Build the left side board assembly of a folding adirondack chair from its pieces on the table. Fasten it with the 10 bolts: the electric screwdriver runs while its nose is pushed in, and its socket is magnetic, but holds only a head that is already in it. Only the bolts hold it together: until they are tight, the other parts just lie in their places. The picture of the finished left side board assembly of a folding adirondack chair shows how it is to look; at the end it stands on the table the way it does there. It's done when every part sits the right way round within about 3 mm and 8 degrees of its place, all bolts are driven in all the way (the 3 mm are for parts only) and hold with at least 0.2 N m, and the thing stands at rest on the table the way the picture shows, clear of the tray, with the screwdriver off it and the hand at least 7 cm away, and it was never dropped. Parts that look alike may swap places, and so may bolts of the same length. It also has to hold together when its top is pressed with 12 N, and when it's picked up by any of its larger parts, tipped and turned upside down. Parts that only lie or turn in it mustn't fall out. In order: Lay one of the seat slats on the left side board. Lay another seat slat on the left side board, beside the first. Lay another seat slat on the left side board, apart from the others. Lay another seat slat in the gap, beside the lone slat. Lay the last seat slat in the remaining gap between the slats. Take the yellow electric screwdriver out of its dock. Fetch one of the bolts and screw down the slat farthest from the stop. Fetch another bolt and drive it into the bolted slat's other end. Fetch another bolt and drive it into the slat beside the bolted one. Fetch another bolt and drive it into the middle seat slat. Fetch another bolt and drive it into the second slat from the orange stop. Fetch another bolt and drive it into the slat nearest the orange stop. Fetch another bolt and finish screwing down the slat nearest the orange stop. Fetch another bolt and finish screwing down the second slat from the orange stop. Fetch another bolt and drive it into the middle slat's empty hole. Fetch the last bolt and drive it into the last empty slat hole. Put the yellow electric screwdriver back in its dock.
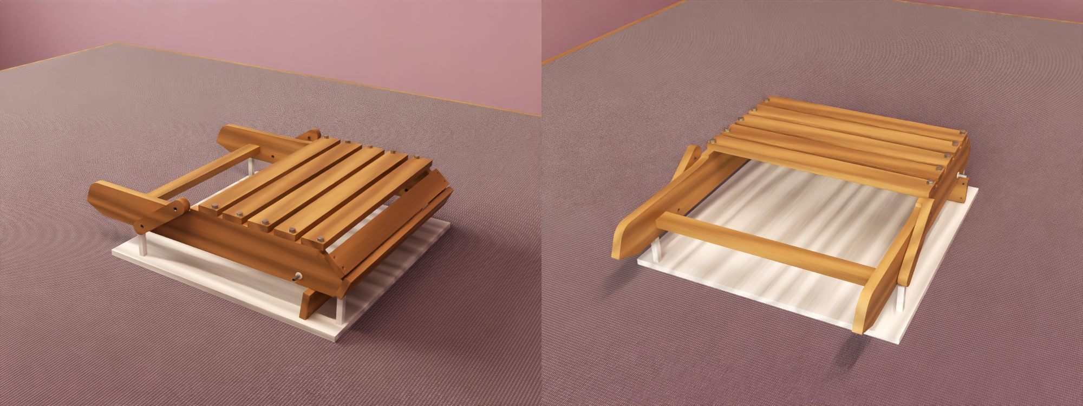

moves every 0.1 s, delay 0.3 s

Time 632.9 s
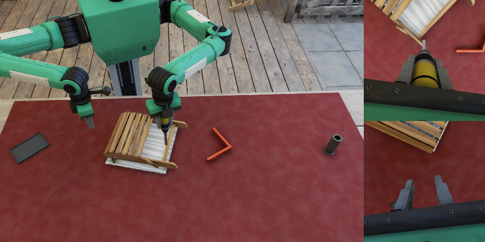C550 R421723433500600501537501407038e332661458 L492716424500600500593500538034e544678500

B530562501
B529560500
B527556500
B525553500
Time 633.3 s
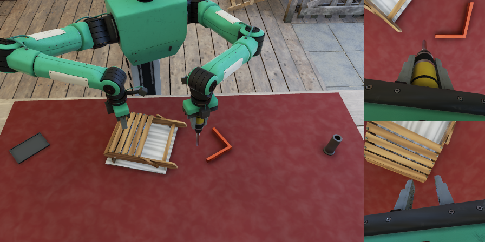C550 R452723432500600501537501407038e363661457 L523715423500600500593500538034e575678499

B523549500
B521544500
B518538501
B516533501
